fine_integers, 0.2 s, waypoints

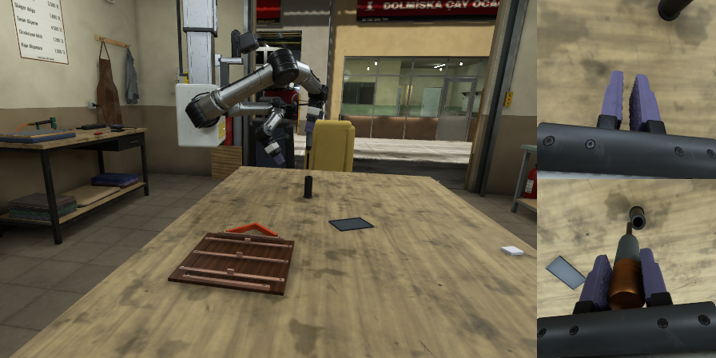R 509 -49 1103, -18 3 -98, 17 99 0, 30. L 386 93 917, 56 -16 -82, -27 -96 0, 12. Base. Camera 308 -1518 1235, 1 97 -25, 100 0 2
50870,-4868,110305,-2456,-29503,-218,2981,38579,9277,91693,28855,-4004,9204,1154,0,0,0

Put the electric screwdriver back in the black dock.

50909,-4893,108652,-2457,-29510,-228,17,38594,9269,91701,28852,-4004,9206,1154,-5,9,2
